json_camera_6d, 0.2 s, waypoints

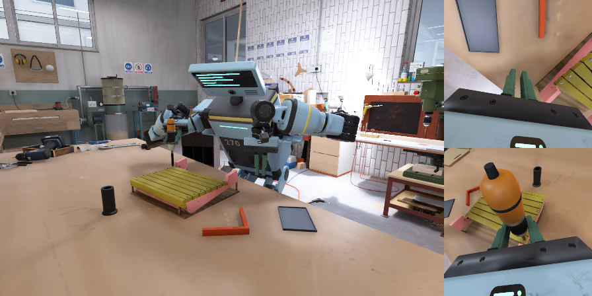R -221 -31 1102, -9 73 -68, -99 -3 11, 34. L 133 81 867, 0 98 21, -96 -6 28, 11. Base. Camera 1153, 0 -98 -22
{"right": {"position": [-0.221, -0.031, 1.102], "rotation": [-0.060, -0.685, -0.726, -0.994, -0.025, 0.106], "gripper": 0.034}, "left": {"position": [0.133, 0.081, 0.867], "rotation": [-0.288, 0.202, -0.936, -0.958, -0.058, 0.282], "gripper": 0.011}, "base": [0.000, 0.000, 0.000]}

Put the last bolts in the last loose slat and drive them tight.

{"right": {"position": [-0.220, -0.029, 1.102], "rotation": [-0.060, -0.687, -0.724, -0.994, -0.025, 0.106], "gripper": 0.000}, "left": {"position": [0.133, 0.081, 0.867], "rotation": [-0.288, 0.202, -0.936, -0.958, -0.058, 0.282], "gripper": 0.011}, "base": [0.000, 0.000, 0.000]}
